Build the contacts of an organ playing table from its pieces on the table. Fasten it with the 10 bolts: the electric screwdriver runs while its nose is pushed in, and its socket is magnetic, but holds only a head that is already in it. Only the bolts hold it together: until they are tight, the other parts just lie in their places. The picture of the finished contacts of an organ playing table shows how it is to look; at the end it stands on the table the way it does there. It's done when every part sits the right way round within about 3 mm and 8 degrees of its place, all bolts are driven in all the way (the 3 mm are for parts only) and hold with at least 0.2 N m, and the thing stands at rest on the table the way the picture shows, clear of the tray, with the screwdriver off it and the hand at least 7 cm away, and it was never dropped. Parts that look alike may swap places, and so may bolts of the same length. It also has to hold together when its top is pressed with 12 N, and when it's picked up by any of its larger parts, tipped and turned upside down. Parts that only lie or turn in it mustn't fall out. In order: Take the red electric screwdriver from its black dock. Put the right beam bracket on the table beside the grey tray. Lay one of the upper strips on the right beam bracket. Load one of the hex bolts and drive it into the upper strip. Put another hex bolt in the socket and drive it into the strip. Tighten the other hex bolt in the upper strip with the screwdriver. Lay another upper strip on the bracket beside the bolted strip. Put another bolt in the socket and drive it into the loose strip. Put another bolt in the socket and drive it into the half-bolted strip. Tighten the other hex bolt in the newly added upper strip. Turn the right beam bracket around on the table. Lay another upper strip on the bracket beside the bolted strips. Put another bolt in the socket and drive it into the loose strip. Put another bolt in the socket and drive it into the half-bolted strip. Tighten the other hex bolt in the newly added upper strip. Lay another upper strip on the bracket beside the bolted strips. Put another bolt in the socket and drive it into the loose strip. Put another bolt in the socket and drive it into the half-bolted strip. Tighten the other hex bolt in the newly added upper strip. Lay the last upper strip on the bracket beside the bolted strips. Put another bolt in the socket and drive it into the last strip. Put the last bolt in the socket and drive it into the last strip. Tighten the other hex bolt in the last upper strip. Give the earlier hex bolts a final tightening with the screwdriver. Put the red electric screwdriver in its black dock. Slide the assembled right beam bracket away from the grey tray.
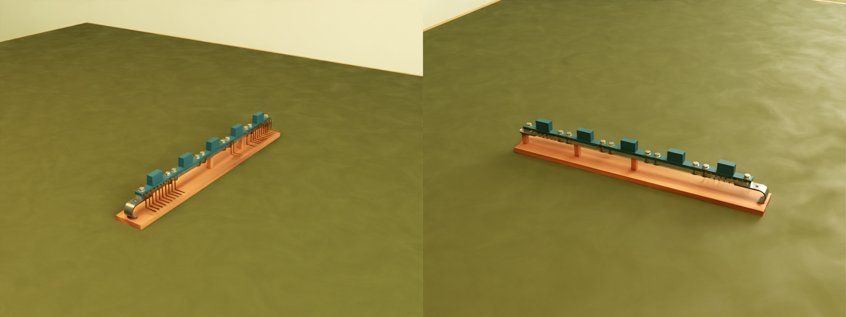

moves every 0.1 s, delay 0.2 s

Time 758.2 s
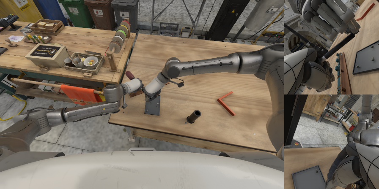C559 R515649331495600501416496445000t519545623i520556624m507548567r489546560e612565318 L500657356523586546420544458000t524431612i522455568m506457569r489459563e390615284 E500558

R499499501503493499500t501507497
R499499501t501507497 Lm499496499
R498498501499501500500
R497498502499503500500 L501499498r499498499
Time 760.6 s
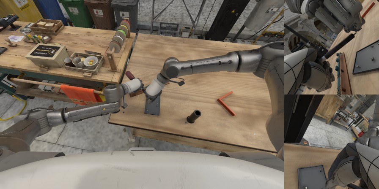C559 R517649329495600505425500434000t519547622i520556624m507548570r489545562e611564318 L500657356522585547420544458000t524431612i522455569m506457569r490460563e390615284 E500558

R498486498498500499500t500505498m500501499 Li500500499
R496485499498500498500t500505498e493489507
R496486499497500497500t500505498
R497489499t500505498
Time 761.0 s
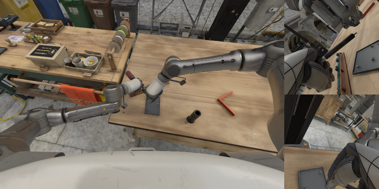C559 R517646328496600504425500434000t519547622i520556624m507548568r489546561e612562318 L500657356522586547420543458000t524431612i522455568m505457569r489459563e390615284 E500558

Rt500505498
R500498498t500505498 Lr500498498
Rt500505498
Rt500505498
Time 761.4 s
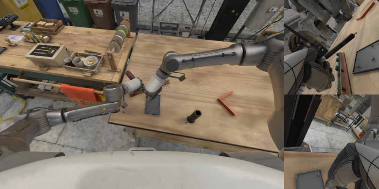C559 R516641328498600501425500434000t519547622i520556624m507549568r489546561e610558320 L500657356522586547420543458000t524431612i522455568m505457569r489459563e390615284 E500558

Rt500505498 Lm501496499
Rt500505498
Rt500505498
Rt500505498
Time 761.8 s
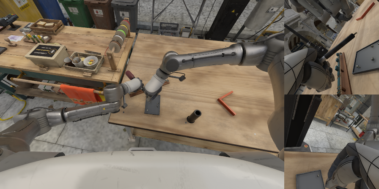C559 R516641328498600501425500434000t519547622i520556624m507549568r489546561e610558320 L500657356522586547420543458000t524431612i522455568m506457569r489459563e390615284 E500558

Rt500505498
Rt500505498
Rt500505498
Rt500505498
Rt500505498 Lm499496499
Rt500505498
Rt500505498
Rt500505498
Rt500505498
Rt500505498
Rt500505498
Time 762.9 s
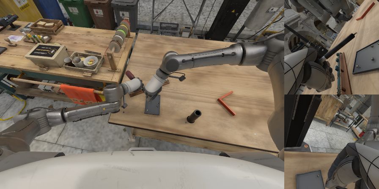C559 R516641328498600501425500434000t519547622i520556624m507549568r489546561e610558320 L500657356522586547420543458000t524431612i522455568m506457569r489459563e390615284 E500558

Rt500505498
Rt500505498 Lr501499497
R501499502499504500500t499499499i500500498m500499502r500500501 Li500501499
R503500506499510499500t498488501i499511500m500500504r500499506
R507501513498519498500t497480501i498518500m500497509
R510502520497526498500t497480501i498519501m499499509r500497508 Lm501495498
R513503525496530499500i498512500m499499508r500499505 Lr499498498
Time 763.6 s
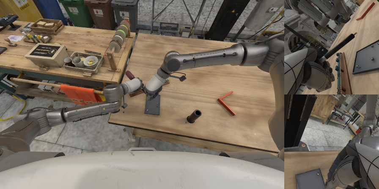C559 R517641330500600500419500442000t518541622i519561623m507548571r489545564e611558320 L500657356522586547420544458000t524431612i522455568m506457569r490460563e390615284 E500558

R515503529496533499500i499505500r500499504e515497489
R516504531496534500500
R517505532497533500500 L499497499
R518507532497533500500 L497494503502500502500
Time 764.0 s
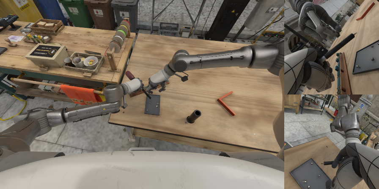C559 R522643342500600493401499485021t515525622i517577623m506547580r489544571e617558315 L500657356522586547420544458000t524431612i522455568m506457569r489460563e390615284 E500558

R517506533497534501500e510505492 L495487509504500504500m499495498
R517507533496534502500 L494477516508499508500
R518508533497534502500 L494468522513499512500
R518509532498534503500 L498462524519498518500r500498499e508476528
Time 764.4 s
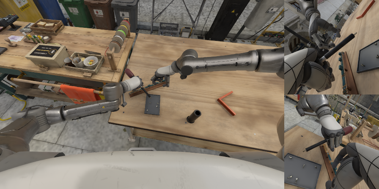C559 R530646356495599487406500534021t515525622i517577623m506547580r489544571e622558311 L498654359519584550419542460000t524431612i522455568m506457569r489459563e389613286 E500558

R518512530498533503500 L503461523523497522500
R516515527498532503500 L509462521525497525500
R513518523499529503500 L514468517526497527500
R510516517500522503500 L520474513527497527500
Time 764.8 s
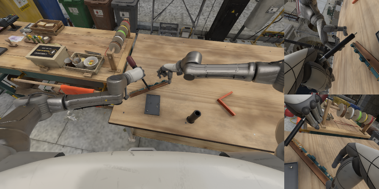C559 R537651370484598486434500575021t515525622i517577623m506547580r489544571e626568306 L497639372496567574410529468000t524431612i522455568m506457569r489459563e392606297 E500558

R506513509500514502500 L524481510526497527500m500496499e542498526
R502510503501507500500 L526492509524497525500i499500499r500499498
R499507500 L526503508521498522500
R499506500 L520512506514499516500
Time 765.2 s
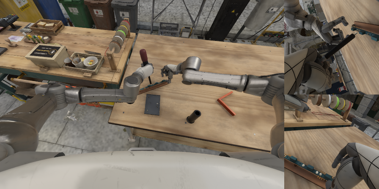C559 R541657377477597490458500591021t515525622i517577623m506547580r489544571e625582300 L504628379473527592404504471000t524431612i522455568m506457569r489459564e407603309 E500558

R499507499 L512516504507499509500e522505503
R499506498 L504514502503500503500
R499505498 L501509500
L499504499499500500500r499499498
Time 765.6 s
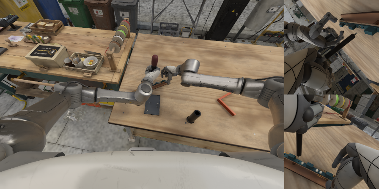C559 R540661377478597491458499591021t515525622i517577623m506547580r489544571e623585299 L511632383467503594406490468000t524431612i522455568m506457569r489459563e421606312 E500558

R499500499 L499502499i500500499
L499500499499500499500
L499499499
hold
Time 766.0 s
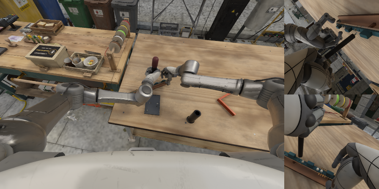C559 R541662377478597491458499591021t515525622i517577623m506547580r489544571e623586299 L512635383467503595406489468000t524431612i522455568m506457569r489459563e423607312 E500558

Lm501496499r500499497
L499499499499500499500
Li501500499
L499498499r500499498
hold
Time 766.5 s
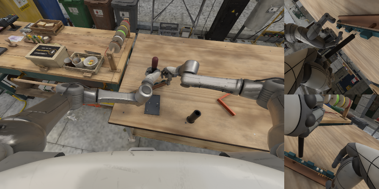C559 R541662377478597491458499591021t515525622i517577623m506547580r489544571e623587299 L512635383468503595406490468000t524431612i522455568m506457569r489460563e423607312 E500558

Lm499496499
Lr500498498
Li499501499
hold
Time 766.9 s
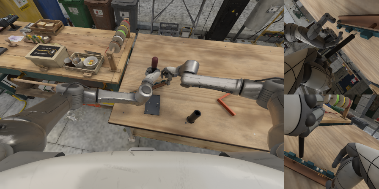C559 R541662377478597491458499591021t515525622i517577623m506547580r489544571e623587299 L511635383467503595406490468000t524431612i523455568m506457569r489460563e423607312 E500558

Lr500498499
hold
hold
hold
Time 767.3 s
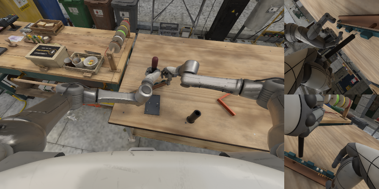C559 R541662377478597491458499591021t515525622i517577623m506547580r489544571e623586299 L511635383468503595406490468000t524431612i522455568m506457569r489459563e423607312 E500558

hold
hold
hold
hold
Lr500499498
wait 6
Li500500498
hold
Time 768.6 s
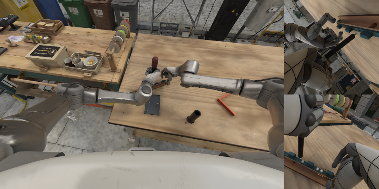C559 R541662377478597491458499591021t515525622i517577623m506547580r489544571e623586299 L511635383468503595406490468000t524431612i522455568m506457569r489459563e423607312 E500558

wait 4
Lm501496499
hold
hold
hold
